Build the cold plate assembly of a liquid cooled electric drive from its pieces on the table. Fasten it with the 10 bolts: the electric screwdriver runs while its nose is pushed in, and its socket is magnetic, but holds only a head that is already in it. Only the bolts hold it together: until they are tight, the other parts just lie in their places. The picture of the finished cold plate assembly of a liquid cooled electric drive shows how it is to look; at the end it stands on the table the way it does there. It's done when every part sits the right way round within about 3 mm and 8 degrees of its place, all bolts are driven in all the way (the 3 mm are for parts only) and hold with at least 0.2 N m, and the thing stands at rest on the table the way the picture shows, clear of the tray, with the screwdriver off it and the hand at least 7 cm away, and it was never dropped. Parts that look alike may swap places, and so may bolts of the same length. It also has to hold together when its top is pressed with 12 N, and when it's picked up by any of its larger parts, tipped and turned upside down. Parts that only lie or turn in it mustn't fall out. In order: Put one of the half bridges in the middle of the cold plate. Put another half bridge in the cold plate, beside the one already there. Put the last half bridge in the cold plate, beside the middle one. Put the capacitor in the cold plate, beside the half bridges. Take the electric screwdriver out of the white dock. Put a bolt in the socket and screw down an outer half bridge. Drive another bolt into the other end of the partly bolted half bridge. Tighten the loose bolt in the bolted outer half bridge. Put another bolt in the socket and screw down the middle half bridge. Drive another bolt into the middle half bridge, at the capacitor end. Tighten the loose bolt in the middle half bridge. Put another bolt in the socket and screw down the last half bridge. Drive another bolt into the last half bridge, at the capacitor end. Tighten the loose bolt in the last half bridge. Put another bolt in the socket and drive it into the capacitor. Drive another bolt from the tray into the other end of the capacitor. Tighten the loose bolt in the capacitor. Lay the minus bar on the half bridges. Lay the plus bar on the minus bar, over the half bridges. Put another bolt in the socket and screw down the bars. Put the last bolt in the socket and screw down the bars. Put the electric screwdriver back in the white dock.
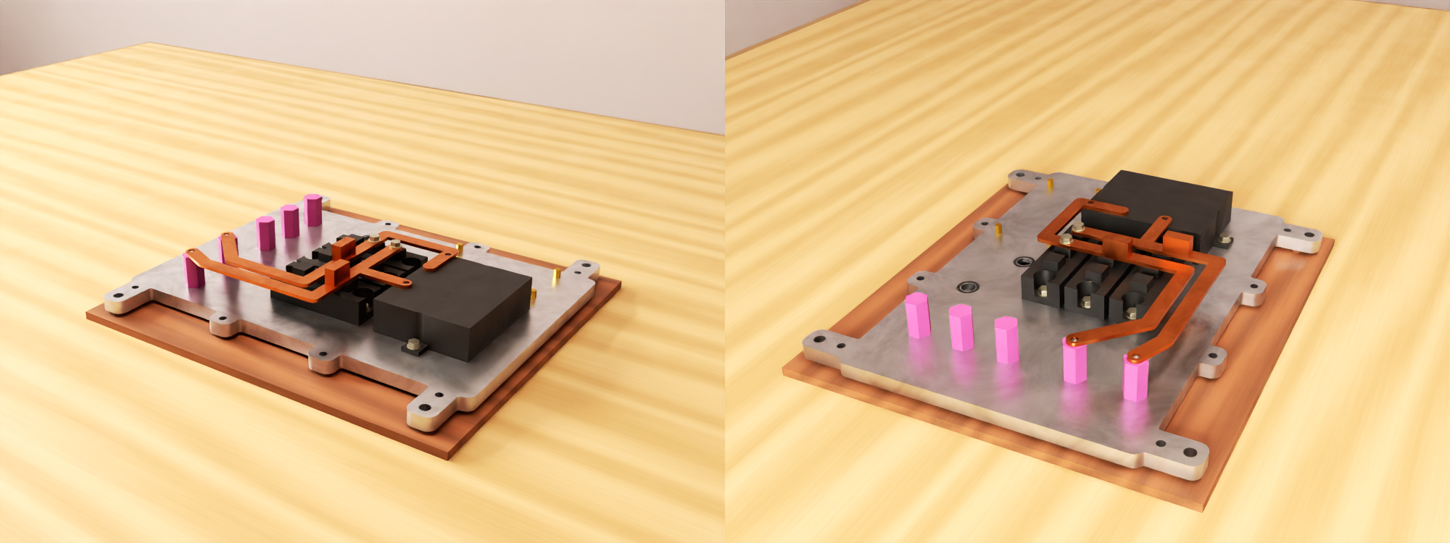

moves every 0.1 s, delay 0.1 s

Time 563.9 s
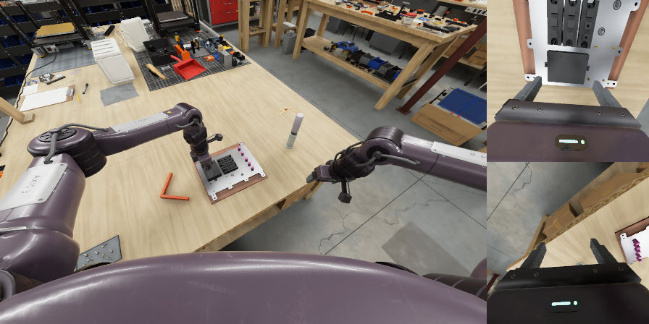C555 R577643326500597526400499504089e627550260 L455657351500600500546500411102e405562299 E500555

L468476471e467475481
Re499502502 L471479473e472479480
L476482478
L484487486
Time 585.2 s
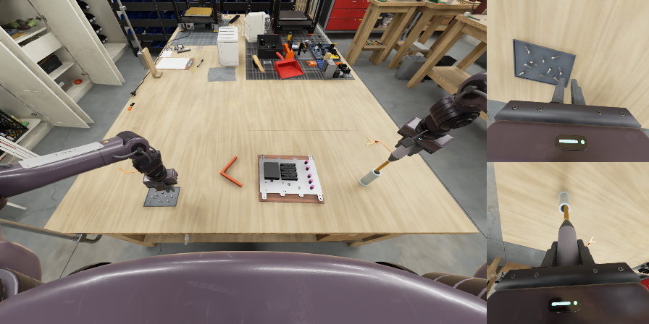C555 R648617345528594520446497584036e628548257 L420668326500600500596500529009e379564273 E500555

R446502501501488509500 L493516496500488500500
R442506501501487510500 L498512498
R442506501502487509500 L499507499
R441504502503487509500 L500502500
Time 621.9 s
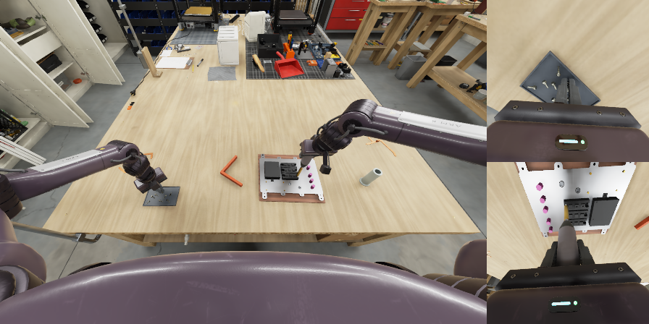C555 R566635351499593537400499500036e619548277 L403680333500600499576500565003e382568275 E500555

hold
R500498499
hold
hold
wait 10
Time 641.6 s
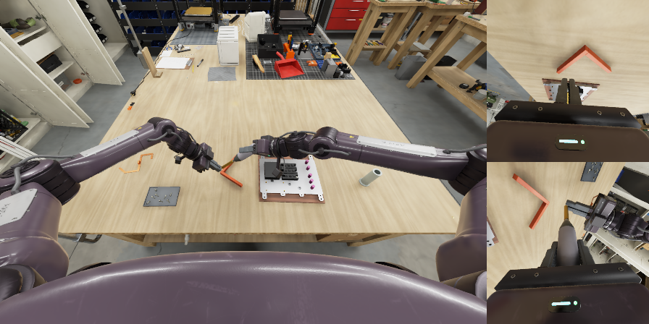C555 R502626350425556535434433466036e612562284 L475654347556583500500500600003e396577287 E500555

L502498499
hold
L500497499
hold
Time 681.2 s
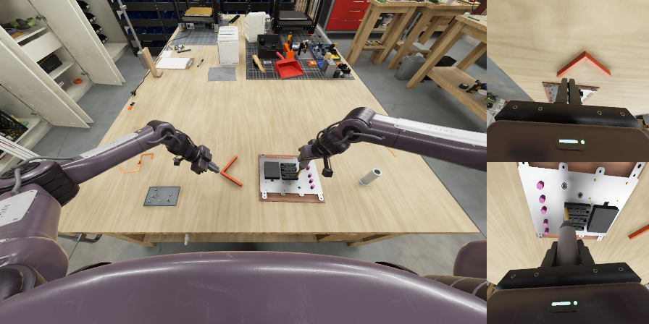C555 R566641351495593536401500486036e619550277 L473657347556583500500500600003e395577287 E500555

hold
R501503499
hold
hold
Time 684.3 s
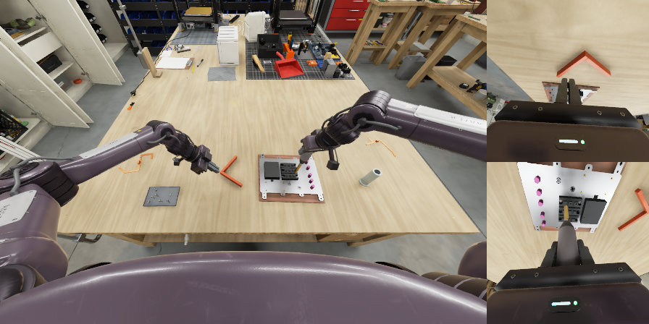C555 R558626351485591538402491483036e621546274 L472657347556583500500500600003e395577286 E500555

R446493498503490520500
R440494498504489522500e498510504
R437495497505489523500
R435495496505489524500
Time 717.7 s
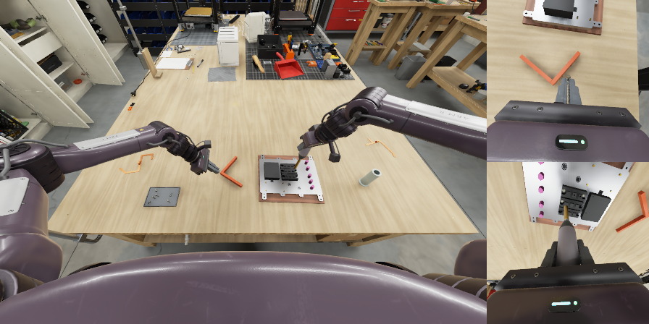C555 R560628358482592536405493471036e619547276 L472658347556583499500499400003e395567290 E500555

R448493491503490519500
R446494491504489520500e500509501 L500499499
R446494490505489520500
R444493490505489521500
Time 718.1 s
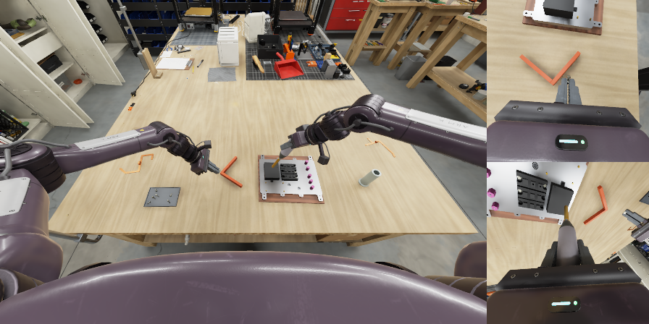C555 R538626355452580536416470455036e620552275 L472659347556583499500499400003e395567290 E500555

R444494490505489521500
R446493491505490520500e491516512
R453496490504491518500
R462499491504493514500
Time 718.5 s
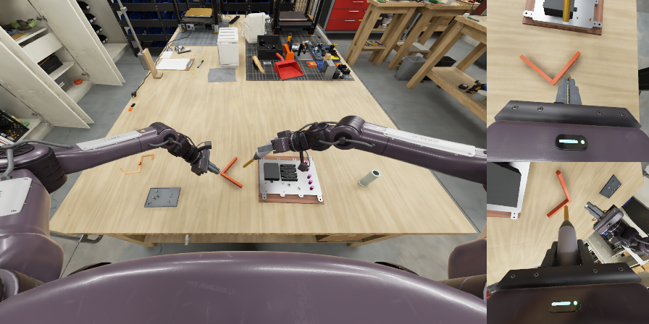C555 R514623351425559531436451441036e617558279 L472658347555583499500499400003e395567290 E500555

R471503493503496509500
R481506496501498505500
R489506498
R494503498
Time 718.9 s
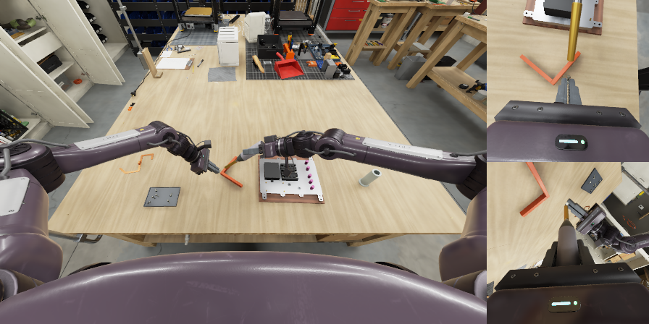C555 R503625349417549528446445436036e614563282 L473658347555583499500499400003e395567290 E500555

hold
R499499498
R500499499
hold
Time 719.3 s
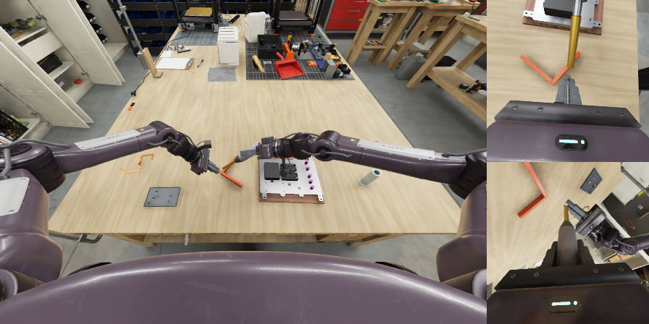C555 R502626349417549528446445436036e613564283 L473658347556583499500499400003e395567290 E500555

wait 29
L501498499
L503497499
L505495499
L507494498
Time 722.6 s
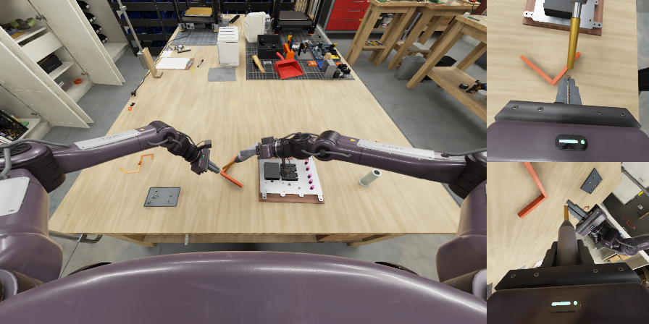C555 R502626349417549528446445436036e613564283 L473658347556583499500499400003e395567290 E500555

L507494498
L504494499
L502496499
L501498499
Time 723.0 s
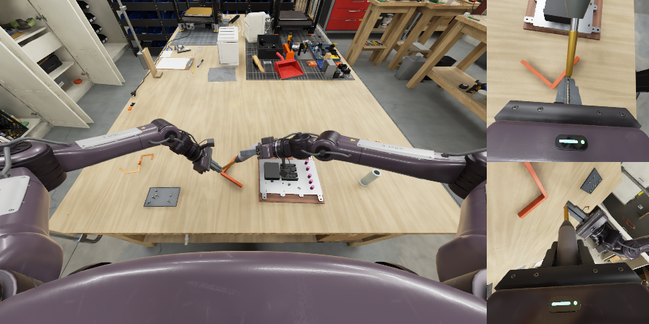C555 R502626349417549528446445436036e613564283 L476655346556583499500499400003e395566291 E500555

L501498499
L501498499
L502498498
hold
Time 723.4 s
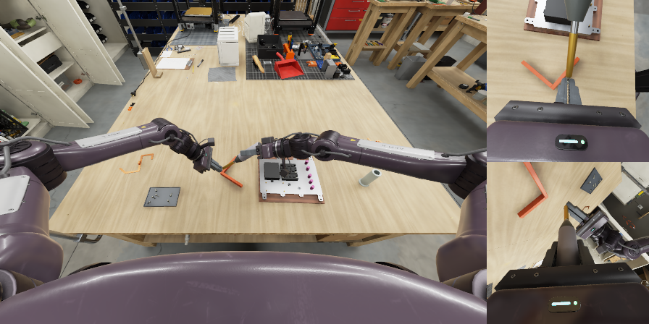C555 R502626349417549528446445436036e613563283 L476655346555583499500499400003e396566291 E500555

hold
L501497498
L501497499
L501497501
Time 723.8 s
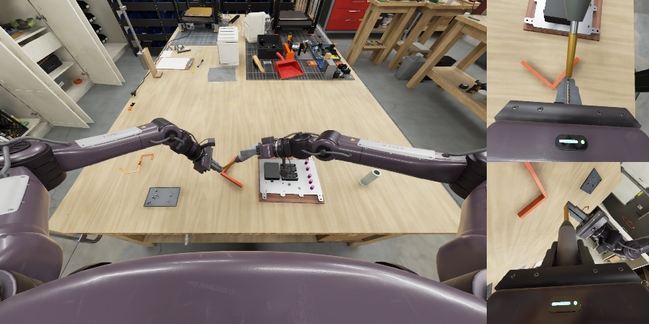C555 R502626349417549528446445436036e613563283 L476655346555583499500499400003e396566291 E500555

L501498501
L502500500
L503500498
L503499497
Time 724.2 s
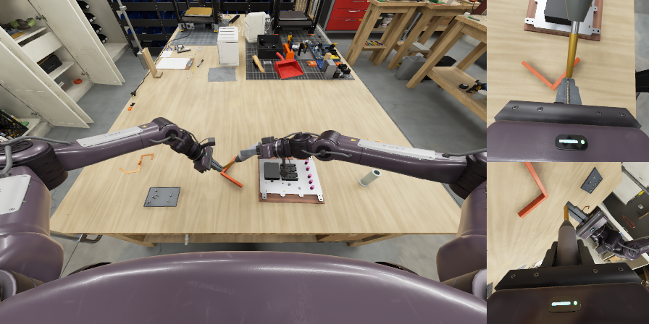C555 R502626349417549528446445436036e613563282 L476655347555583499500499400003e396566291 E500555

L502497497
L501496498
L502495500
L503495500
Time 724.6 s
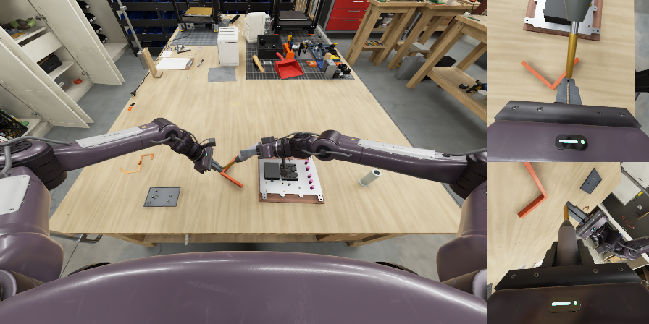C555 R502626349417549528446445436036e613563283 L477655346555584499500499400003e396566291 E500555

L505495500501501499500
L506494500
L505494499
L505494499
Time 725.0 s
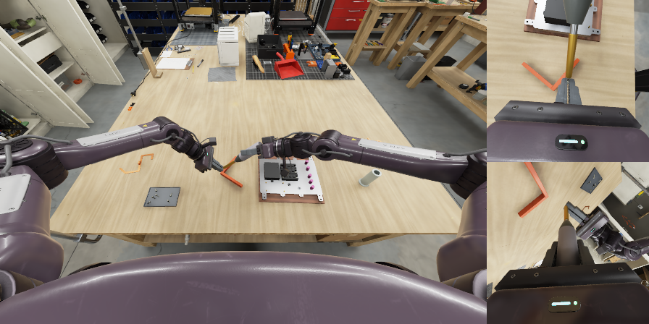C555 R502626349417549528446446436036e613563282 L477654347554584499500499400002e396566291 E500555

hold
hold
L503497499
L501498499
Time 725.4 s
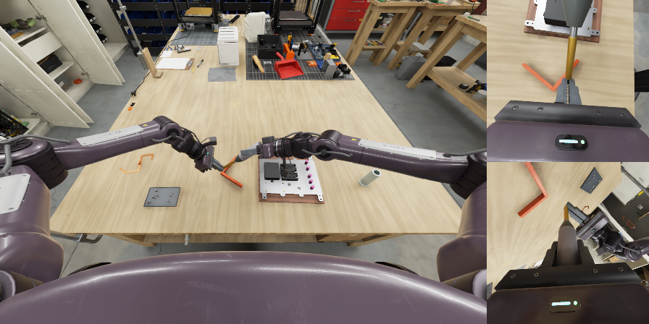C555 R502626349417549528446445436036e613563282 L478654347555584499500499400002e396566291 E500555

L500499499
L499500498
L499500498
hold
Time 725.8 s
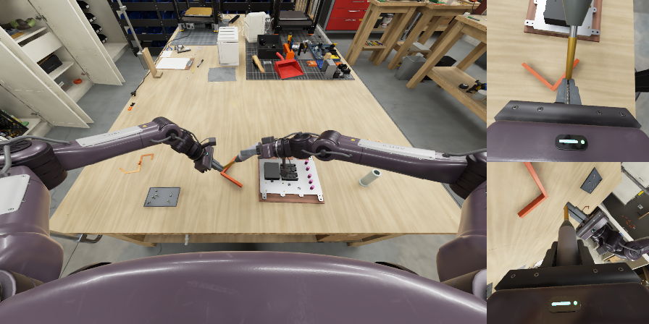C555 R502626349417549528446445436036e613564283 L477654346555583499500500400002e396566291 E500555

hold
hold
hold
hold
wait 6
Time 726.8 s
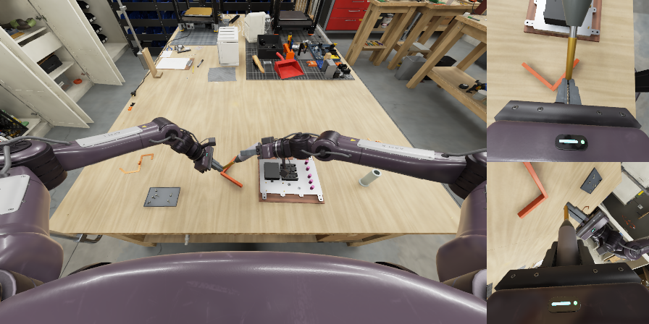C555 R502626349417549528446445436036e613564283 L477654346555583499500500400002e396566291 E500555

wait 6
L501500499500500500514
L501500499500500500513
hold
hold
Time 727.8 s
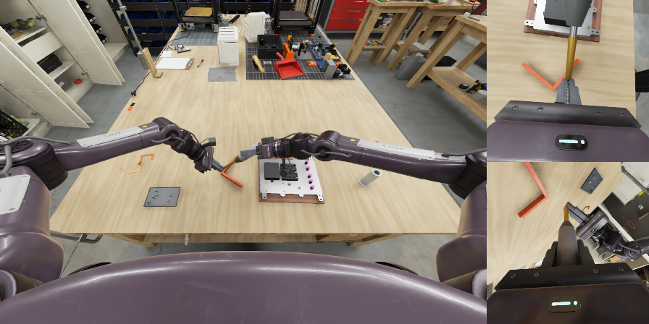C555 R502626349417549528446446436036e613564283 L477655347555583499500500400008e396566291 E500555

hold
hold
hold
hold
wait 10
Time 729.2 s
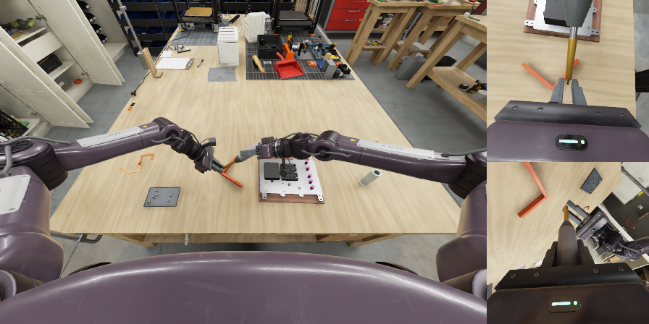C555 R502626349417549528446445436036e613564283 L477655347555583499500500400015e396566291 E500555

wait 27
L499499499
R501498499 L498498499500500500494
R503496499 L495494498499499500500
R505495500500501499500 L491489497499498500500
R514495502499503494500 L484489495495493502500
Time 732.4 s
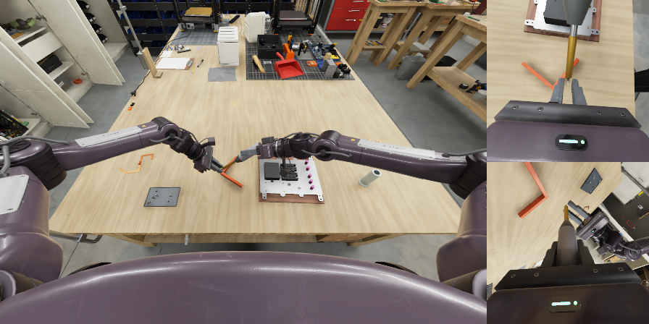C555 R502626349418549528446445436036e614563282 L476653346555583499501498400010e394565290 E500555

R526496505497506488500e504482499 L478492491489487503500
R537496508496509483500 L473499488484480504500
R545497510495511479500 L469506484480473506500
R551498511494512476500 L466510481476469508500
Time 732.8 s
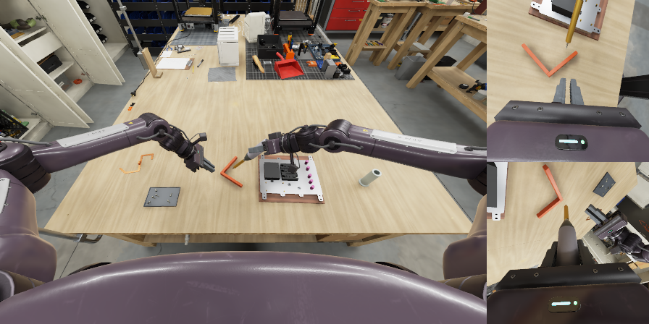C555 R516625352433567533429456446036e616554280 L465651343551586496526480405008e389564285 E500555

R556498511494514474500e493476508 L463511480475466510500
R555499510495514474500 L463512480476464511500e494502493
R550501508496513476500e487483514 L465512480478465511500
R540507505497511481500 L465512481479466511500
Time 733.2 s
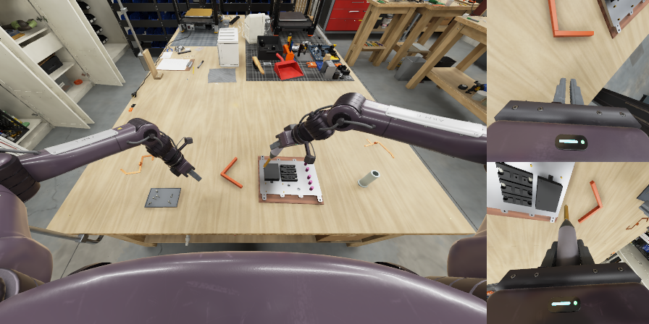C555 R539626357471589536408484465036e613546284 L449657334542590488572459445008e386565281 E500555

R527509505498507487500 L465510483481466512500
R516514501498504493500 L464513480481464514500
R506512500500502497500 L464513480481463515500
R501508498 L464513480483463515500
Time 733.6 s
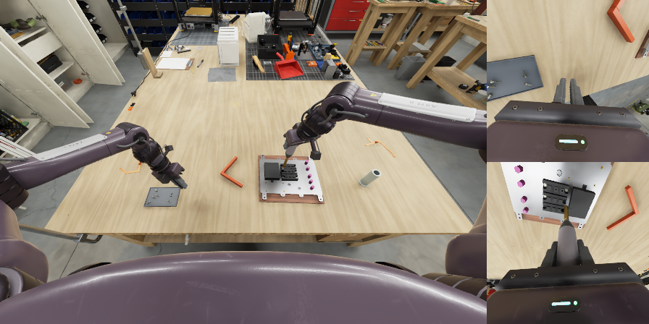C555 R550630359490593535403499474036e611546287 L433663326532593481595468504008e383567277 E500555

R500503498 L467512482485465515500
R500500499 L471513484487471514500
L479514487491478511500
L487514491495486507500
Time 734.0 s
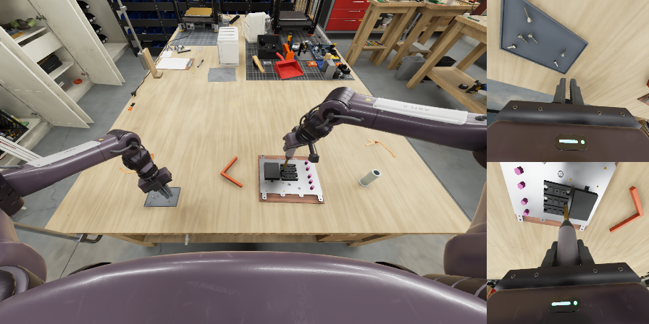C555 R550633359490593536403500474036e611547287 L419669319523594474584494554008e383569275 E500555

L494513496498493503500
L499509498499498501500
L500504499
L501502500
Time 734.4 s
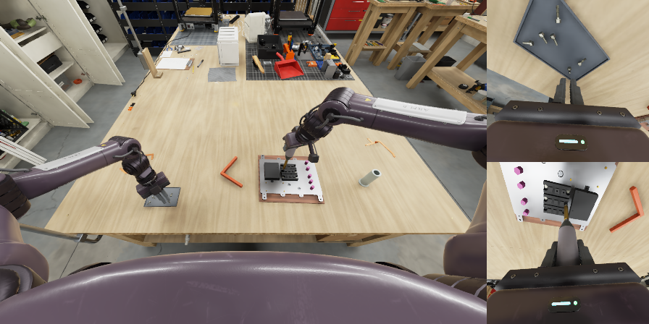C555 R550633359490593536403500474036e610547287 L416674318521594473579500562008e384570276 E500555

hold
L501499499
hold
hold
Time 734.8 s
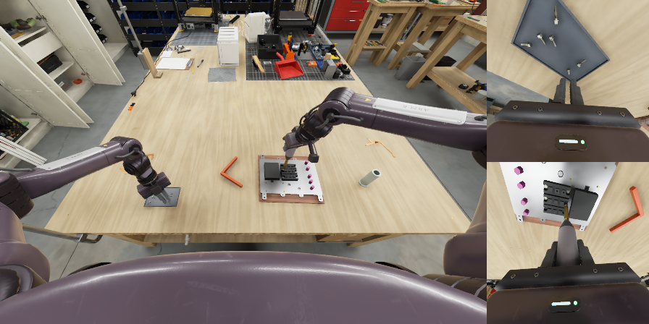C555 R550633359490593536403500474036e610547287 L416675318521594473579500562008e384571276 E500555

hold
hold
hold
hold
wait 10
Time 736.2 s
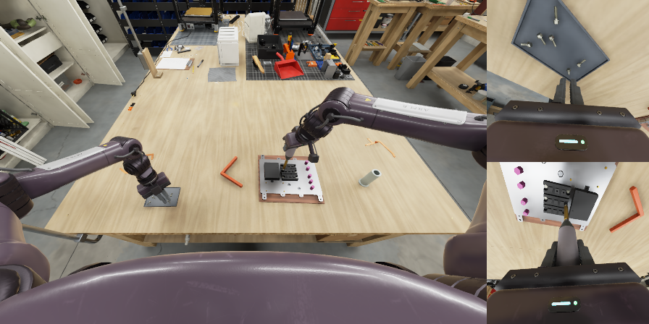C555 R550633359490593536403500474036e610547287 L416675318521594473579500562008e384571276 E500555

hold
hold
hold
hold
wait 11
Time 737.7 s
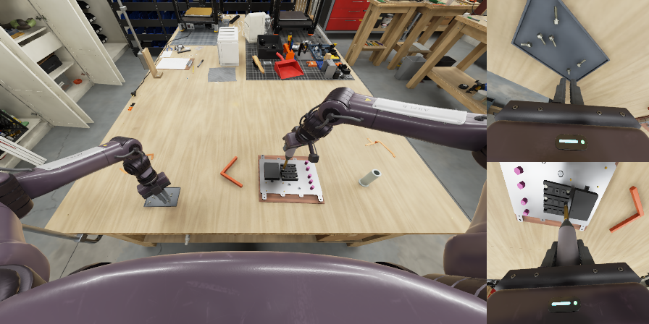C555 R550633359490593536403500474036e610547287 L416675318521594473579500562008e384571276 E500555

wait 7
R500499498
R500501498 L500501498500501500500
R500503498 L500504498500503500500
R500506498 L501507499500505501500
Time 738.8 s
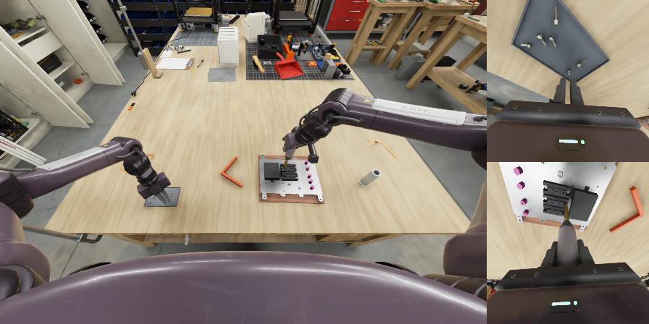C555 R550634359490593536403500474036e610547288 L416676318521594472580500560008e384571276 E500555

R500508498 L501509499500506501500
R500506499 L501508498500504500500
R500503499 L500506498500502500500
R500502498 L500504498
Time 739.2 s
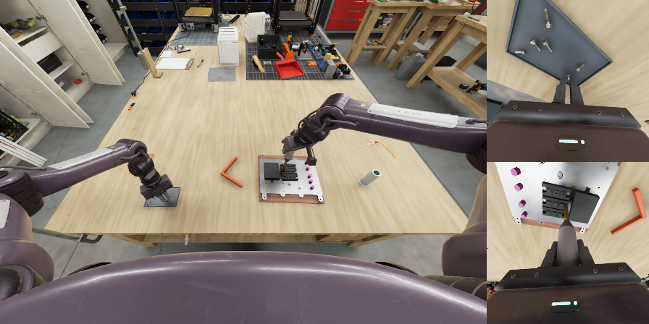C555 R549637359490593536403500474036e610549288 L416679318519594471584500555008e386573278 E500555

R500501498 L501503499
R500500499 L501502499
R501500499e496498503 L500501499501500500492
R501500500 Le501499504
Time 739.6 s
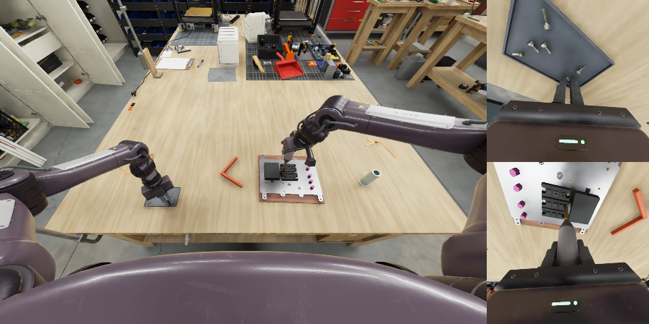C555 R549637359490593536403500474036e609547288 L416679318519594471584500555008e386573278 E500555

Re497500503 L500499499500500500500
R499498499
R499500496
R499499496
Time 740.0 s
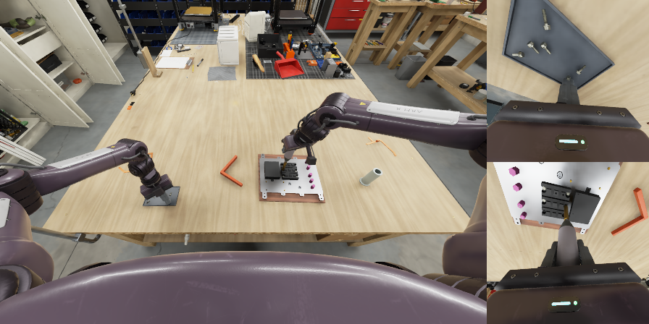C555 R549636359491593536403500474036e609546289 L416679318518594471584500555000e386572279 E500555

R500498497
R502498498
hold
R502498499
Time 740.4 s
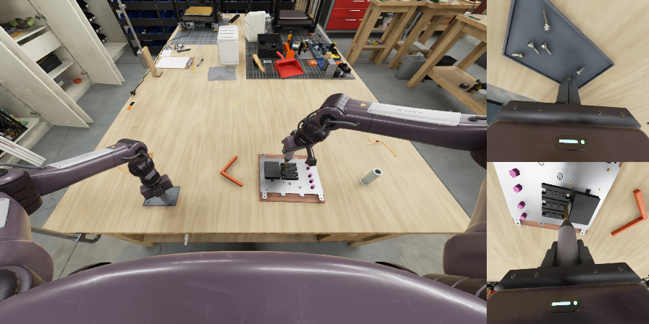C555 R549637359490593536403500474036e610546288 L416679318519594471584500555002e386572279 E500555

R502498500
hold
R500499500
R499499500
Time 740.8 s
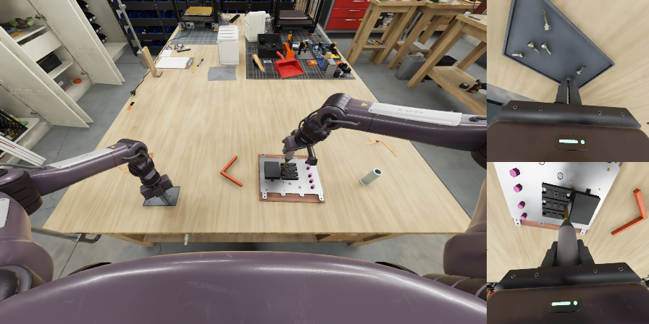C555 R550637359490593536403499474036e610547288 L416679318519594471584500555003e386572279 E500555

R499499499
R499499497
R500500497
R501501498
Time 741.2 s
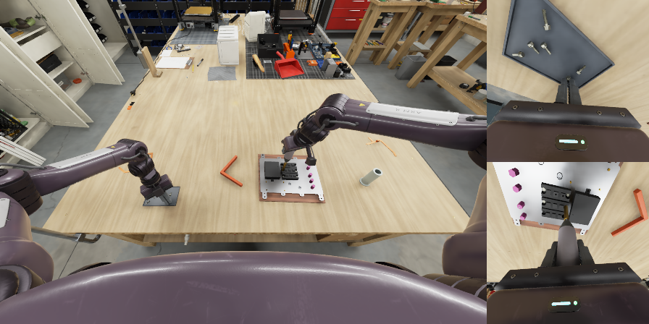C555 R549637359490593536403500474036e609547288 L416679318519594471584500555003e386572279 E500555

R501502498
R501502498
R500501499
hold
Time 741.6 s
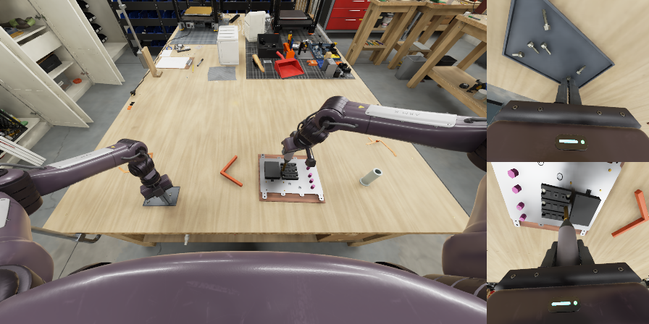C555 R549638359490593536403500474036e609547288 L416679318519594471584500555003e386572279 E500555

hold
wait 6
R501500499 L500498499
L500494499
R501501498 L501488499
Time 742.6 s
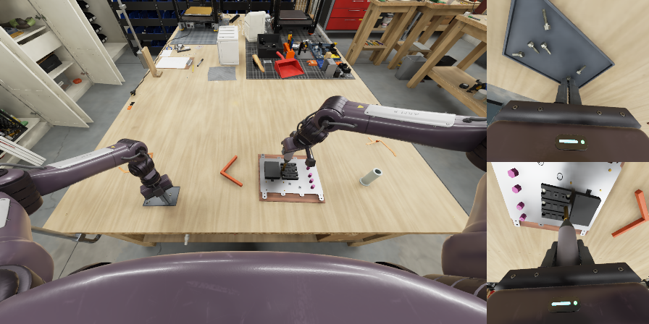C555 R549638359490593536403500474036e609547289 L416678318519594471584500555003e386571278 E500555

L502483500501502499500
R501501499 L504479501501505498500
R501502499 L509481503503508497500e500488504
L512487505504512496500
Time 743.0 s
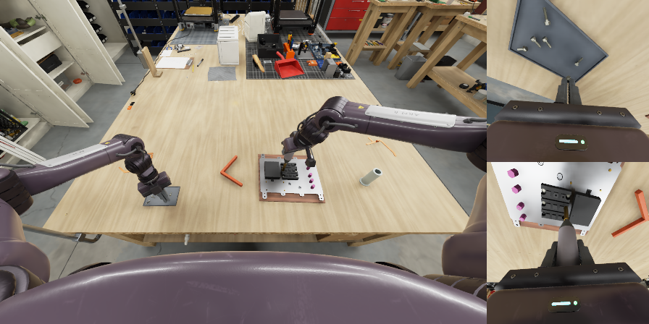C555 R550639359490593536403500474036e610547289 L418671319519594472587497550003e384567278 E500555

R501503499 L515492507505516496500
L517495508506517495500
R500503499 L517496509507517495500
L517496508507518495500
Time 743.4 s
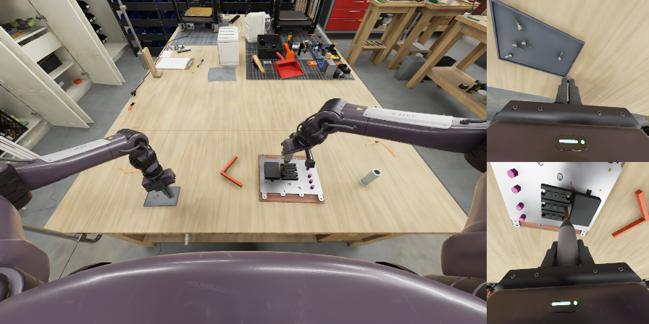C555 R549640359490593536403500474036e609548289 L424669322520595475595487527003e386567280 E500555

R501503499 L517496508506518495500
R501503499 L517496509506517495500
L517496509507518495500
L517495509507519496500
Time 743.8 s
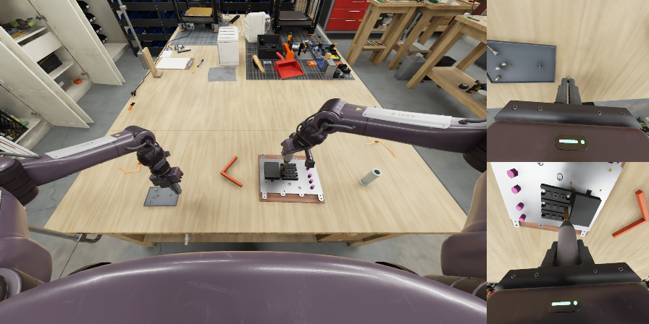C555 R549640359490593536403500474036e609548289 L432667327521596479598479498003e388566283 E500555

R501503499 L518495509507519496500e507496511
L518496509507518496500
R501503499 L517496508507518496500
L517496508507518497500
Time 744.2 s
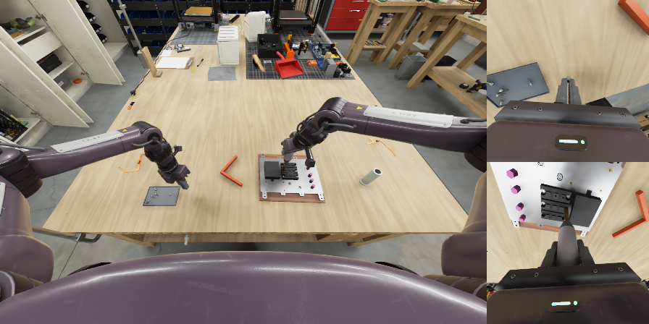C555 R549639359490593536403500474036e609548289 L439664331521596483591474468003e390564286 E500555

L517496507506517497500
R501503499 L517496507506517497500
R501503498 L517496508507518497500
R501503498 L517495509508519497500
